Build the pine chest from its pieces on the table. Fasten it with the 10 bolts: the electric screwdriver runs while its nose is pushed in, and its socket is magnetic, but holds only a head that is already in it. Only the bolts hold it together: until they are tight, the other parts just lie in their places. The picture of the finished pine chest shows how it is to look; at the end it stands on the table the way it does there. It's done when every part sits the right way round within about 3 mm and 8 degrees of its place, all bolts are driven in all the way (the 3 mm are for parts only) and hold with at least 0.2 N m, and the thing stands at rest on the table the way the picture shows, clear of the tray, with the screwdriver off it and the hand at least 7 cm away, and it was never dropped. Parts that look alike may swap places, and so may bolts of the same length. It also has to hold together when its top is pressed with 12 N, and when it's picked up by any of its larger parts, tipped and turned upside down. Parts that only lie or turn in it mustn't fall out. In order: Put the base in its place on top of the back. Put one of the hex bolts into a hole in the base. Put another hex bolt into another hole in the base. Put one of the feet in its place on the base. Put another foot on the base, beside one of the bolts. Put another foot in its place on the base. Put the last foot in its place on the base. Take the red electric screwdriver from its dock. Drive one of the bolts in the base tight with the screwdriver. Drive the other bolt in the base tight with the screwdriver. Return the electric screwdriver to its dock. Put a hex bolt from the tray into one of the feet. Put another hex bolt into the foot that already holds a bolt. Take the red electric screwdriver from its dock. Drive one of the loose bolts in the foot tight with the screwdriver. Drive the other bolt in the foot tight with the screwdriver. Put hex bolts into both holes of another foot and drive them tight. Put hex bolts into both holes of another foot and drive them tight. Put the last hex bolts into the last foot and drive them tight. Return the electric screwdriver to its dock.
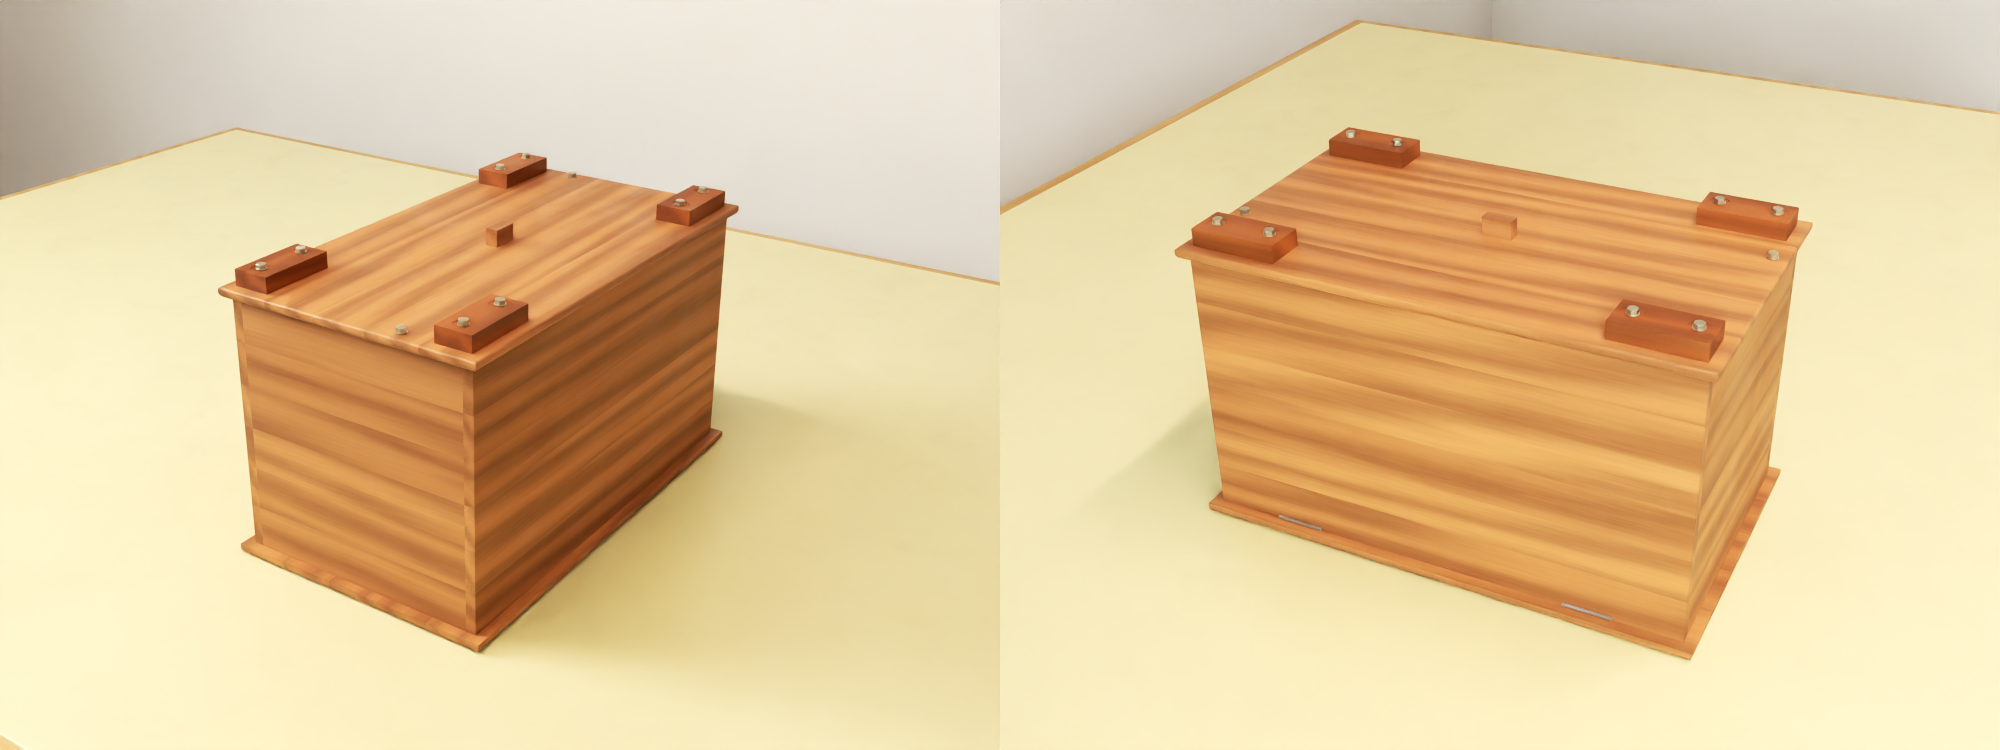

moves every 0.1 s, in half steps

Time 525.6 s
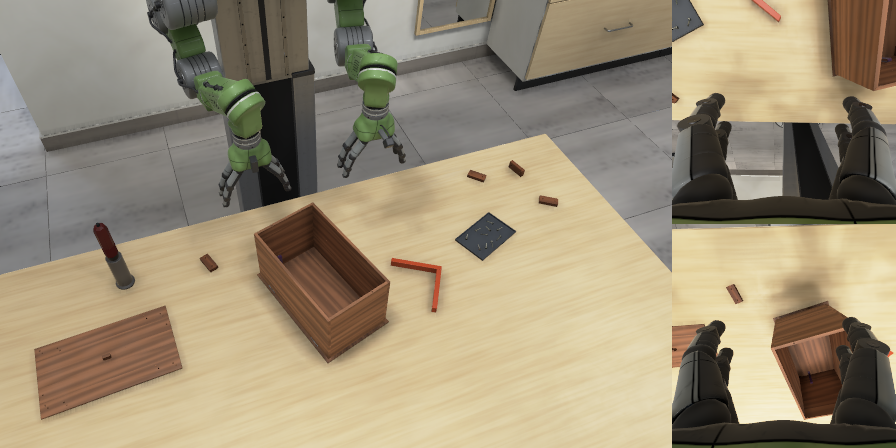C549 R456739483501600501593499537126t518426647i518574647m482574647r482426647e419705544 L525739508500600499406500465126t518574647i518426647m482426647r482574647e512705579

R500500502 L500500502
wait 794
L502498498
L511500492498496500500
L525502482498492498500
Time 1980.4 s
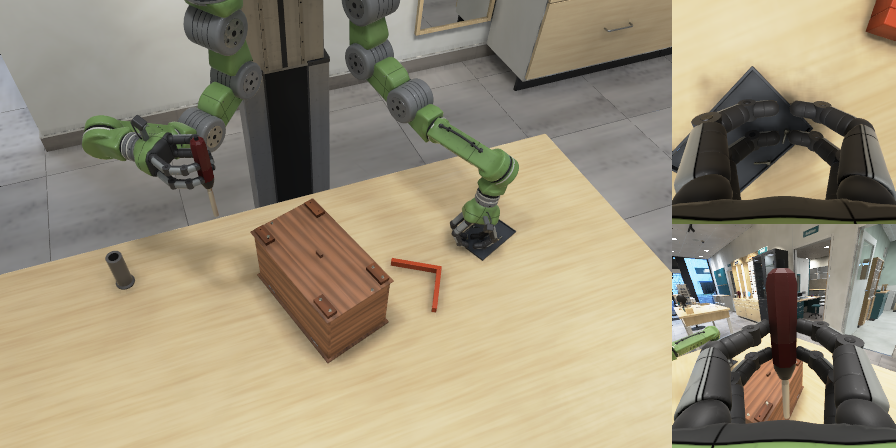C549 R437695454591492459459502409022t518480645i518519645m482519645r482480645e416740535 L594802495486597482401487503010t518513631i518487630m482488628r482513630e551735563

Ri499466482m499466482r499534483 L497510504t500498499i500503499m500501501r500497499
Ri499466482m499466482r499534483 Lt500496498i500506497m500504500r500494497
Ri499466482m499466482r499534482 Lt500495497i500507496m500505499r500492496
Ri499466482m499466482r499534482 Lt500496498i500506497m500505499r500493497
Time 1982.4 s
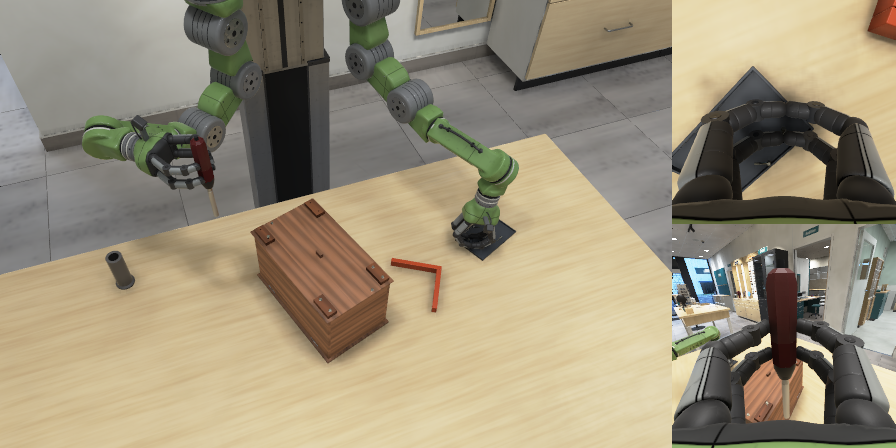C549 R437695454591492459459502409022t518480645i518519645m482519645r482480645e416740535 L594802495487598483401487503000t518507629i518495628m482493628r482507629e551735563

Ri499466482m499466482r499534482 Le503454496
Ri499466482m499466482r499534482e500496500
Ri499466482m499466482r499534482
Ri499466482m499466482r499534483
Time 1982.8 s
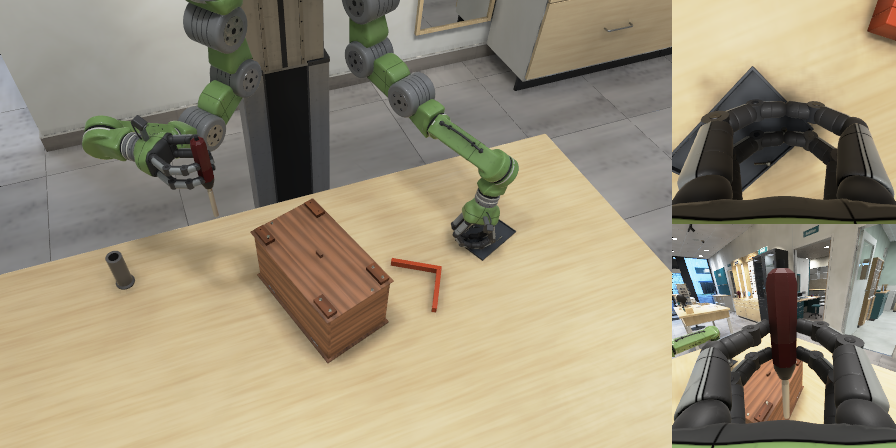C549 R437695454591492459459502409022t518480645i518519645m482519645r482480645e416740535 L594802495487598482401487503000t518507629i518495628m482493628r482507629e551730562

Ri499466482m499466482r499534483 Li500503498m500505498r500495497
Ri499466482m499466482r499534482 L497500504t500498499i500502499m500504499r500496498
Ri499466482m499466482r499534482 L497490504t500499500m500503500
Ri499466482m499466482r499534482 L497480504i500501500m500502500r500497499
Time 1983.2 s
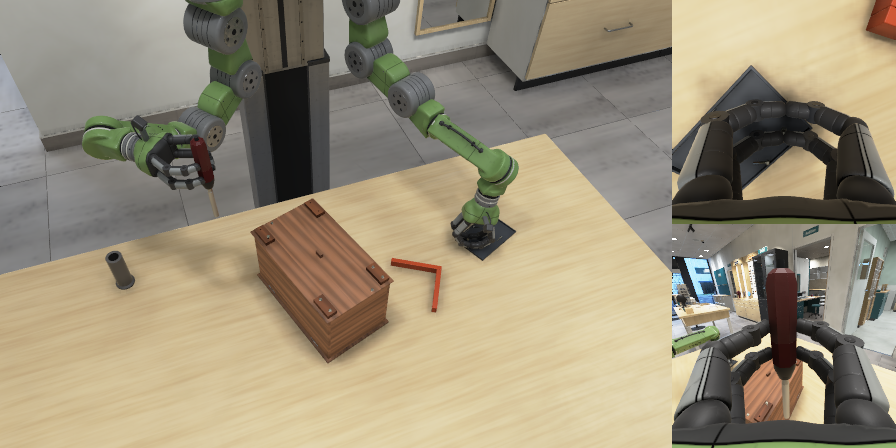C549 R437695454591492459459502409022t518480645i518519645m482519645r482480645e416740535 L593802495486598483401486503000t518507629i518495628m482493629r482507629e551730563

Ri499466482m499466482r499534483 L500474502
Ri499466482m499466482r499534483 L499482504t500499499i500501500r500498499
Ri499466482m499466482r499534482
R500498502i499466482m499466482r499534482 Li500501499
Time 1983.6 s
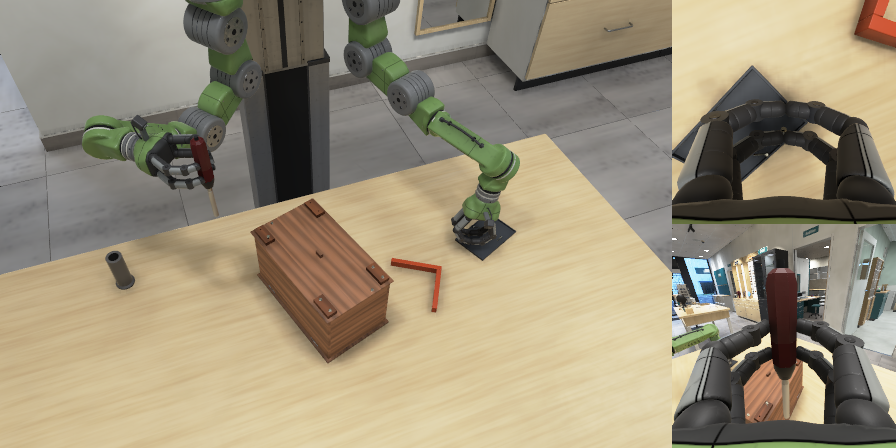C549 R437694454591492459459502409022t518480645i518519645m482519645r482480645e416740535 L593798495486597482401486503000t518507630i518494629m482493629r482507629e551729563

Ri499466482m499466482r499534482 Lt500500499m500501499
Ri499466482m499466482r499534483 Lr500499499e502486498
Ri499466482m499466482r499534483e500500498
Ri499466482m499466482r499534482 Lt500499500i500501500e500492498
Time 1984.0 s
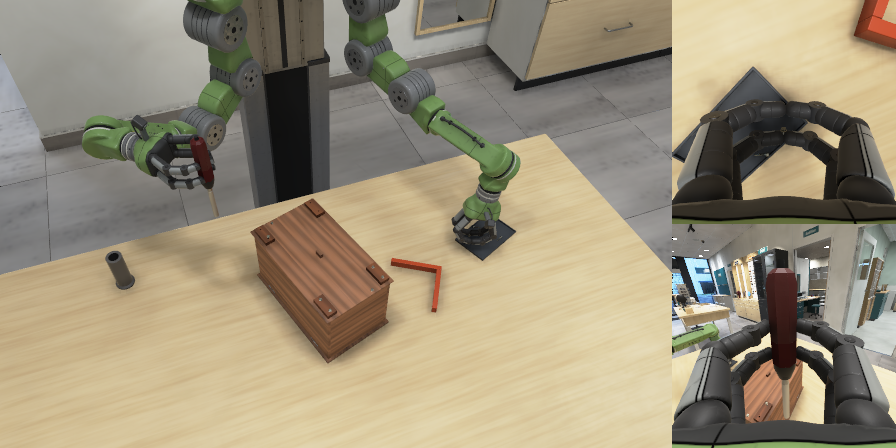C549 R437694454591492459459502409022t518480645i518519645m482519645r482480645e416739536 L594798495486597482401486503000t518508629i518494629m482493629r482507629e551727563

Ri499466482m499466482r499534482 Li500500501m500501500
Ri499466482m499466482r499534482 Lt500498500i500501500m500502500r500498500
Ri499466482m499466482r499534483
Ri499466482m499466482r499534483
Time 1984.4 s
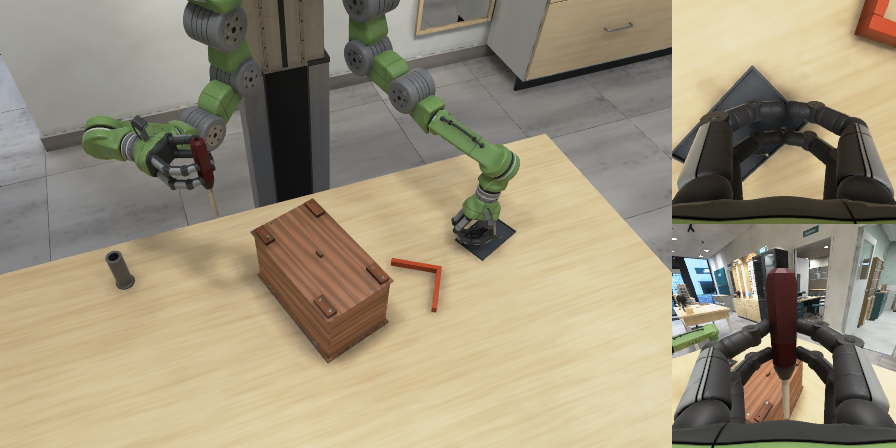C549 R437695454591492459459502409022t518480645i518519645m482519645r482480645e416739536 L593798495486597482401486503000t518507630i518494629m482493630r482507630e551727563

Ri499466482m499466482r499534482 Lm500502499
Ri499466482m499466482r499534482 Lr500498499
Ri499466482m499466482r499534482
Ri499466482m499466482r499534482
Ri499466482m499466482r499534483
Ri499466482m499466482r499534483
Ri499466482m499466482r499534482
Ri499466482m499466482r499534482
Ri499466482m499466482r499534482
Ri499466482m499466482r499534482
Ri499466482m499466482r499534482
Ri499466482m499466482r499534482
Ri499466482m499466482r499534482
Ri499466482m499466482r499534482
Ri499466482m499466482r499534482
Ri499466482m499466482r499534483
Ri499466482m499466482r499534483
Ri499466482m499466482r499534482
Ri499466482m499466482r499534482
Ri499466482m499466482r499534482
Ri499466482m499466482r499534482
Ri499466482m499466482r499534482
Ri499466482m499466482r499534482
Ri499466482m499466482r499534482
Ri499466482m499466482r499534482
Ri499466482m499466482r499534482
Ri499466482m499466482r499534482
Ri499466482m499466482r499534482
Ri499466482m499466482r499534482
Ri499466482m499466482r499534482
Ri499466482m499466482r499534482
Ri499466482m499466482r499534482
Ri499466482m499466482r499534482
Ri499466482m499466482r499534482
Ri498466482m498466482r498534482
Ri498466482m498466482r498534483
Ri498466482m498466482r498534483
Ri498466482m498466482r498534482
Ri498466482m498466482r498534482
Ri498466482m498466482r498534482
Ri498466482m498466482r498534482
Ri498466482m498466482r498534482
Ri498466482m498466482r498534482
Ri498466482m498466482r498534482
Ri498466482m498466482r498534482
Ri498466482m498466482r498534482
Rt501522490i498466482m498466482r498534482
Ri498466482m498466482r498534482
Ri498466482m498466482r498534482
Rt500522490i498466482m498466482r498534482
Ri498466482m498466482r498534482
Ri498466482m498466482r498534482
Ri499466482m498466482r498534482
Ri499466482m499466482r499534482
Ri499466482m499466482r499534482
Ri499466482m499466482r499534482
Ri499466482m499466482r499534482
Ri499466482m499466482r499534482
Ri499466482m499466482r499534482
Ri499466482m499466482r499534482
Ri499466482m499466482r499534482
Ri499466482m499466482r499534482
Ri499466482m499466482r499534482
Ri499466482m499466482r499534482
Ri499466482m499466482r499534482
Ri499466482m499466482r499534482
Ri499466482m499466482r499534482
Ri499466482m499466482r499534482
Ri499466482m499466482r499534482
Ri499466482m499466482r499534482
Ri499466482m499466482r499534482
Ri499466482m499466482r499534482
Ri499466482m499466482r499534482
Ri499466482m499466482r499534482
Ri499466482m499466482r499534482
Ri499466482m499466482r499534482
Ri499466482m499466482r499534482
Ri499466482m499466482r499534482
Ri499466482m499466482r499534482
Ri499466482m499466482r499534482
Ri499466482m499466482r499534482
Ri499466482m499466482r499534482
Ri499466482m499466482r499534482
Ri499466482m499466482r499534482
Ri499466482m499466482r499534482
Ri499466482m499466482r499534482
Ri499466482m499466482r499534482
Ri499466482m499466482r499534482
Ri499466482m499466482r499534482
Ri499466482m499466482r499534482
Ri499466482m499466482r499534482
Ri499466482m499466482r499534482
Ri499466482m499466482r499534482
Ri499466482m499466482r499534482
Ri499466482m499466482r499534482
Ri499466482m499466482r499534482
Ri499466482m499466482r499534482
Ri499466482m499466482r499534482 L498496500
Ri499466482m499466482r499534482 L494488499
Ri499466482m499466482r499534482 L484478497500502500500
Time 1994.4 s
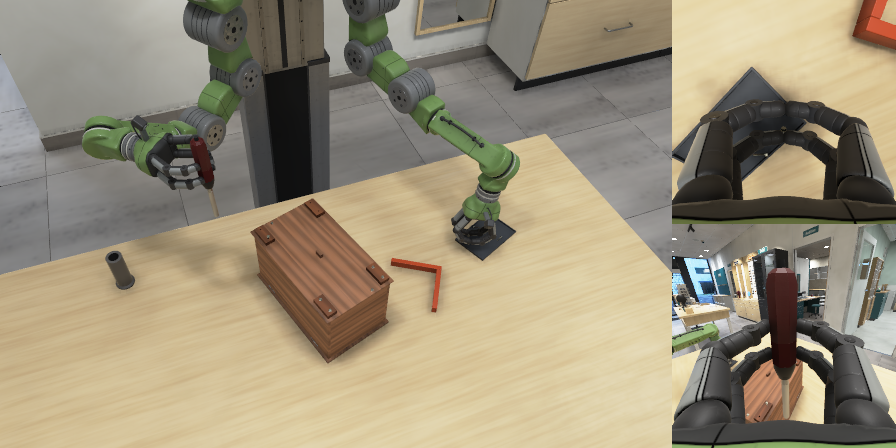C549 R437695454591492459459502409022t519480645i518519645m482519645r482480645e416739536 L593797495486597482401486503000t518507630i518494629m482493630r482507630e551727563

Ri499466482m499466482r499534482 L466464495500508500500
Ri499466482m499466482r499534482 L449450490500512500500
Ri499466482m499466482r499534482 L432444485500514500500
Ri499466482m499466482r499534482 L418442481500516500500
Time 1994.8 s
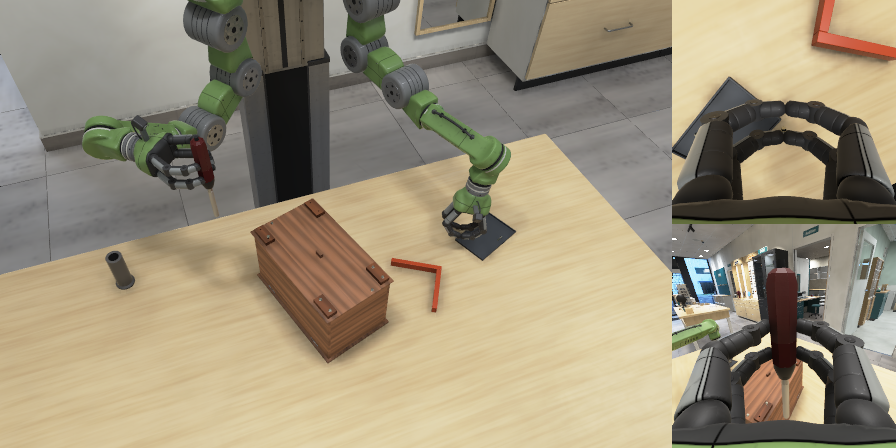C549 R437695454591492459459502409022t519480645i518519645m482519645r482480645e416739536 L583788492485598483401487510000t518507630i518494629m482493630r482507630e546724564

Ri499466482m499466482r499534482 L412440478500516502500
L410440479500514502500e470490499
L412442482500512502500e472506499
Re500496500 L412444483500512502500e472514495
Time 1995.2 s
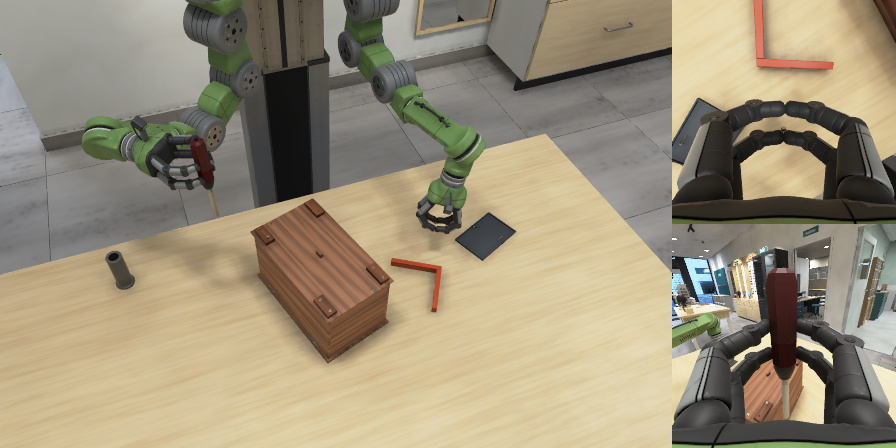C549 R437695454591492459459503409022t519480645i518519645m482519645r482480645e415740535 L565776488484597484403487520000t518507630i518494629m482493630r482507630e538722566

L408442481500512502500e475512492
L406444481495510503500e475506492
Re500498500 L406448481491508505500e476510500
L406448479483508505500
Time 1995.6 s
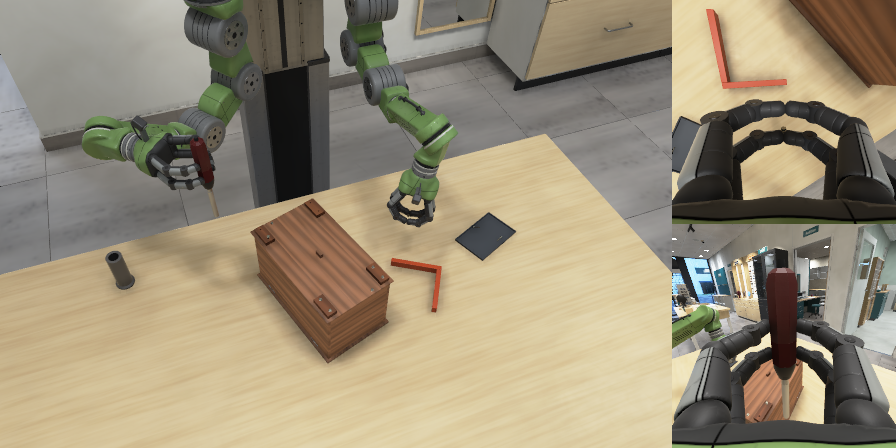C549 R437695454591492459459503409022t519480645i518519645m482519645r482480645e416740535 L545765484482597482405488527000t518507630i518494629m482493630r482507630e532725566

L406450481477508506500e475518516
Re500500498 L406452483472508508500
L406452481468506509500e478526523
Re502492502 L406450479468506511500
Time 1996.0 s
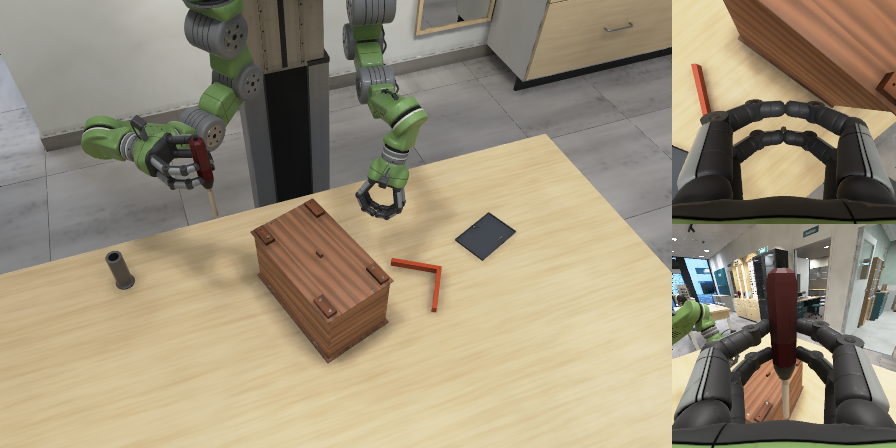C549 R437694454591492459459502409022t519480645i518519645m482519645r482480645e416739535 L528756480478592468406489534000t518507630i518494629m482493630r482507630e527728570

L406458483468508511500
L406452483466508511500
L407462485467508513500
L406464483466508513500
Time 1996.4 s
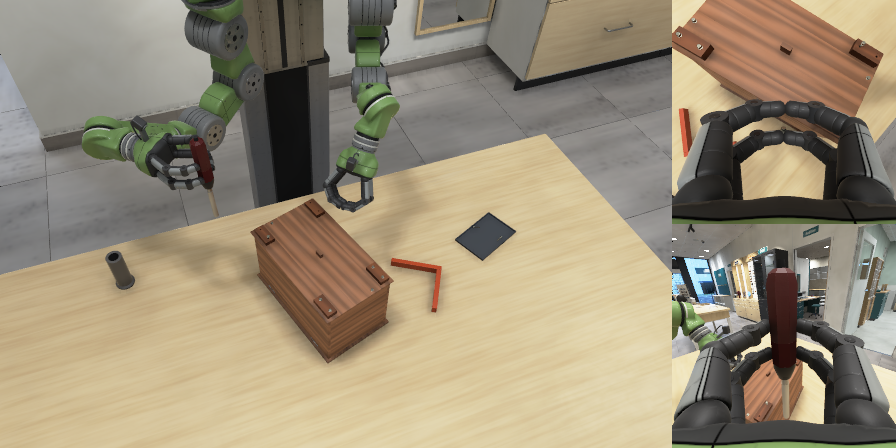C549 R437695454591492459459502409022t519480645i518519645m482519645r482480645e416739535 L505745475469579447409492541000t518507630i518494629m482493630r482507630e523732576

L406468479463510514500
L404470478463510516500
L404472478461510518500
L404476480458512520500
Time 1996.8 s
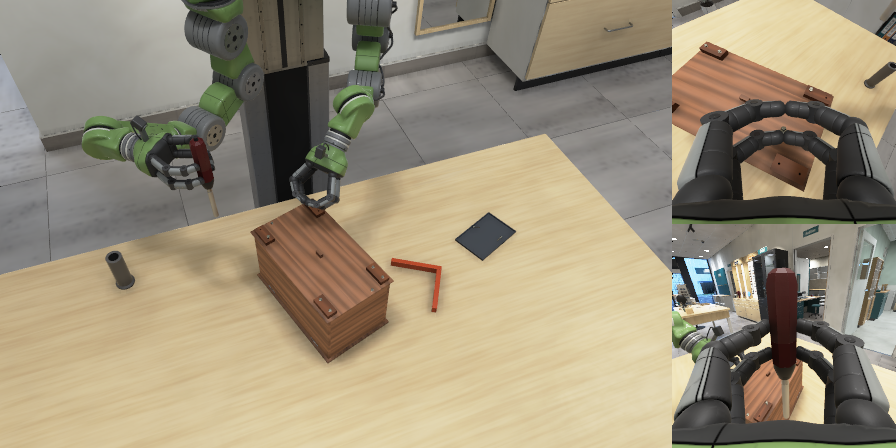C549 R437695454591492459459502409022t519480645i518519645m482519645r482480645e416739535 L484739469457559432413494549000t518507630i518494629m482493630r482506630e521738579

L406486481454514521500
L412498483454514523500
L421512485453514525500
L439522490457512525500
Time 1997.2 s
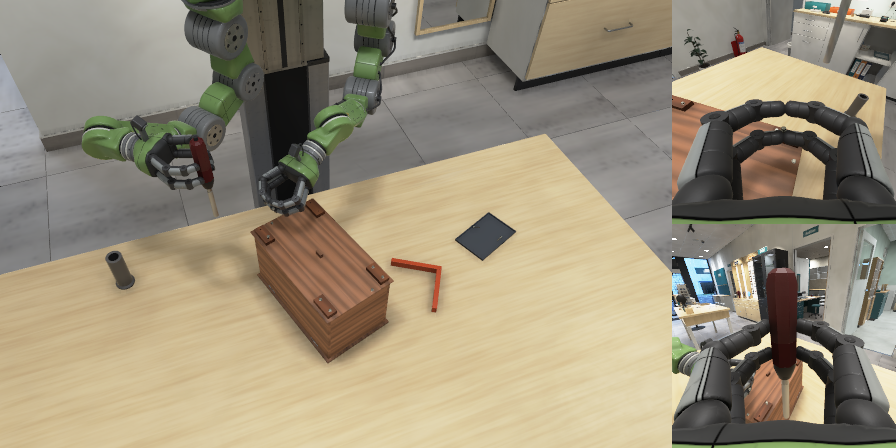C549 R437695454591492459459502409022t519480645i518519645m482519645r482480645e416739535 L467737466445533423418497558000t518507630i518494629m482493630r482506630e519747583

L459532493466510521500e502532514
L476536498475506514500t500498499i500502499m500502499r500498499
L488530498484502510500
L496522501
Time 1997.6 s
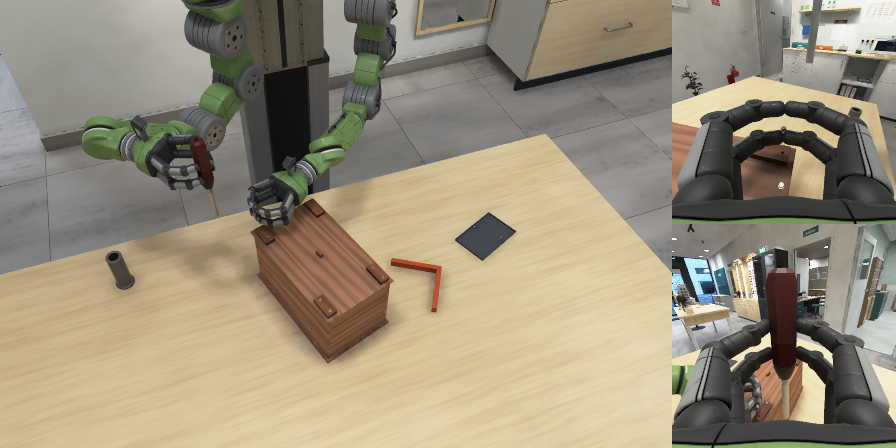C549 R437695454591492459459502409022t519480645i518519645m482519645r482480645e416739536 L458743464437508422422500563000t518507630i518494629m482493630r482506630e520753585

hold
L500502502
hold
hold
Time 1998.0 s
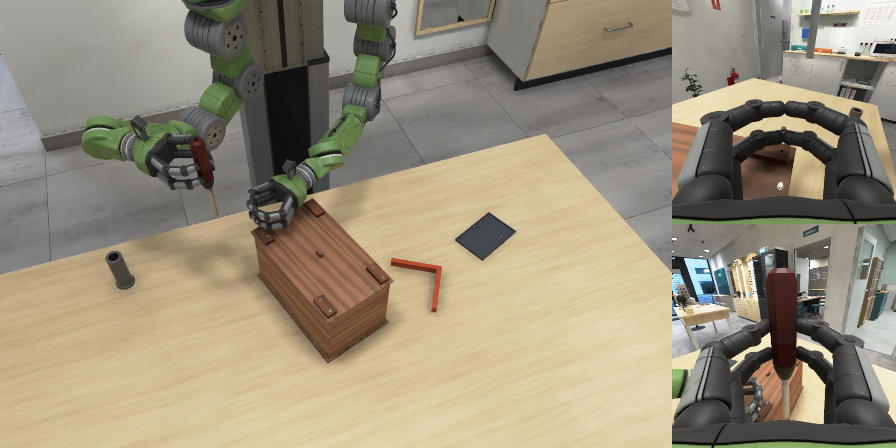C549 R437695454591492459459502409022t519480645i518519645m482519645r482480645e416739536 L458744464437506422422500563000t518507630i518494629m482493630r482506630e520753584

hold
hold
hold
hold
hold
hold
hold
hold
hold
hold
hold
hold
hold
hold
hold
hold
hold
hold
hold
Rt499522490
hold
Rt500522490
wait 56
L503502505
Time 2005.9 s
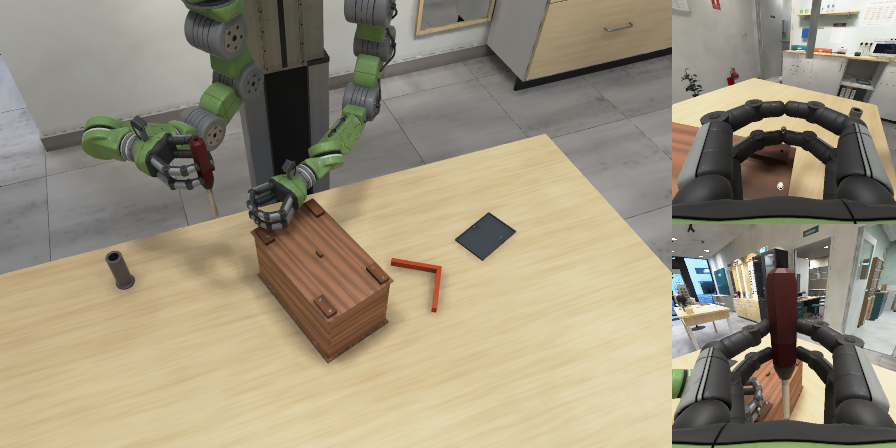C549 R437695454591492459459502409022t518480645i518519645m482519645r482480645e416739536 L458744464437506422422500563000t518507630i518494629m482493630r482506630e520753584

L505514505
L507520505
L505514505
hold
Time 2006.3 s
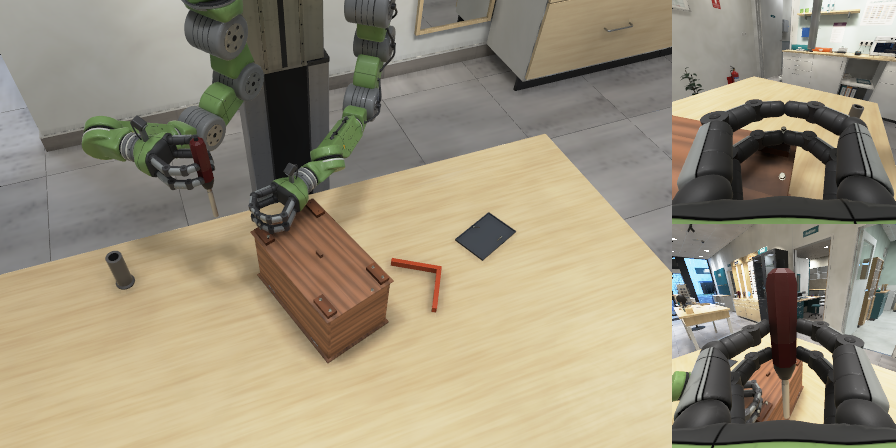C549 R437695454591492459459502409022t518480645i518519645m482519645r482480645e416739536 L459747464437506422422500563000t518507630i518494629m482493630r482506630e520755585

Lr500498499
hold
hold
hold
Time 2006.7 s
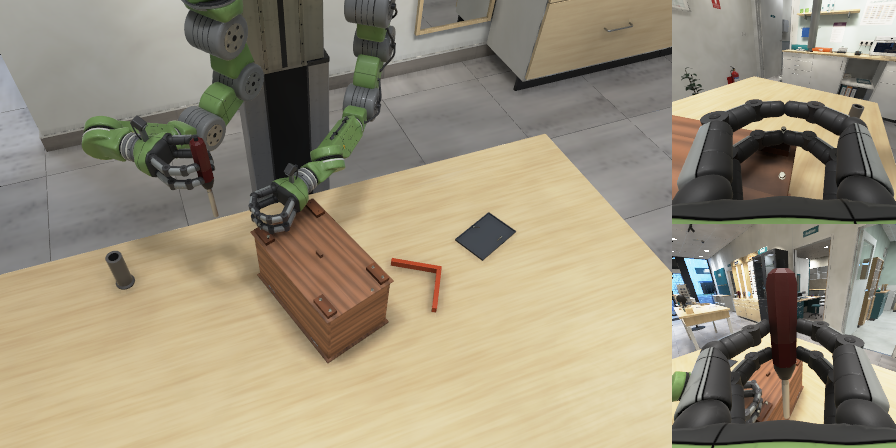C549 R437695454591492459459502409022t518480645i518519645m482519645r482480645e416739536 L459748464437506422422500563000t518507630i518494629m482493630r482506630e520755585

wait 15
L502498502498500502500
L502498502495500503500
hold
hold
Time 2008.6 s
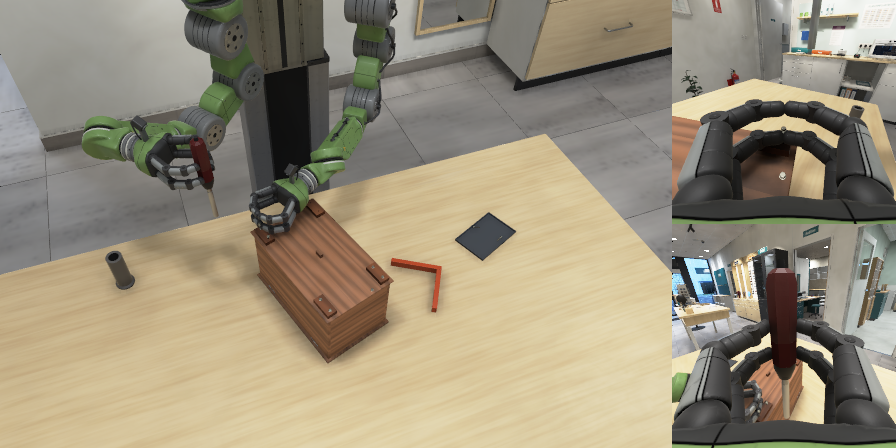C549 R437695454591492459459502409022t518480645i518519645m482519645r482480645e416739536 L459748464437504422422500563000t518507630i518494629m482493630r482506630e520755586

hold
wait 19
L501498504504500503500
hold
L502496502
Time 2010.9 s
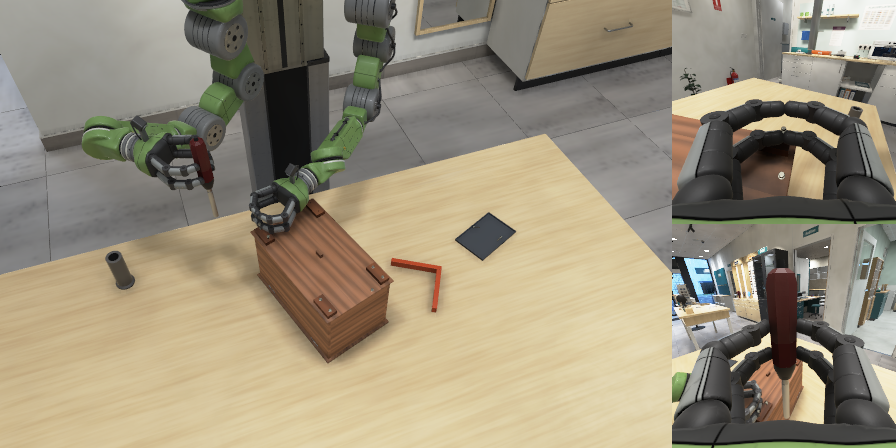C549 R437695454591492459459502409022t518480645i518519645m482519645r482480645e416739536 L459748464437505422422498563000t518507630i518494629m482493630r482506630e520755586

hold
L502498502
hold
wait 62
L502500502
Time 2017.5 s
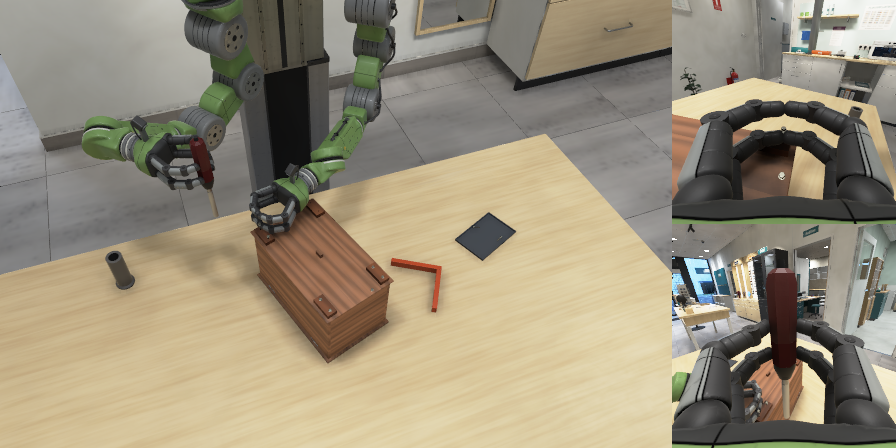C549 R437695454591492459459502409022t518480645i518519645m482519645r482480645e416739536 L459748464437505422422498563000t518507630i518494629m482493630r482506630e520755586

L502502502
L502504502
hold
hold
